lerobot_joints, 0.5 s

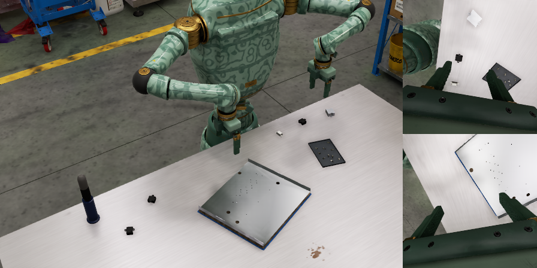R joints 87 62 -87 112 -129 105 -73, 440 -300 187, -1 0 -100, 100 0 -1, 110. L joints 89 52 -94 130 -133 103 -40, 362 194 174, 0 0 -100, 100 6 0, 70. Torso joints 327. Base. Camera 1616 -1015 1380, -68 35 -64, 50 86 -5
{"right_j1.pos": 87.4, "right_j2.pos": 61.9, "right_j3.pos": -87.0, "right_j4.pos": 112.3, "right_j5.pos": -129.3, "right_j6.pos": 104.7, "right_j7.pos": -72.5, "right_grip.pos": 100, "left_j1.pos": 89.0, "left_j2.pos": 52.1, "left_j3.pos": -94.2, "left_j4.pos": 130.2, "left_j5.pos": -132.7, "left_j6.pos": 102.7, "left_j7.pos": -39.6, "left_grip.pos": 63, "t1.pos": 326.6, "forward.pos": 0.0, "left.pos": 0.0, "turn_left.pos": 0.0}

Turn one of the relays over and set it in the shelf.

{"right_j1.pos": 87.4, "right_j2.pos": 61.9, "right_j3.pos": -87.0, "right_j4.pos": 112.2, "right_j5.pos": -129.2, "right_j6.pos": 104.7, "right_j7.pos": -72.5, "right_grip.pos": 100, "left_j1.pos": 79.0, "left_j2.pos": 45.4, "left_j3.pos": -99.3, "left_j4.pos": 129.1, "left_j5.pos": -143.8, "left_j6.pos": 97.5, "left_j7.pos": -29.5, "left_grip.pos": 35, "t1.pos": 326.5, "forward.pos": 0.0, "left.pos": 0.0, "turn_left.pos": 0.0}
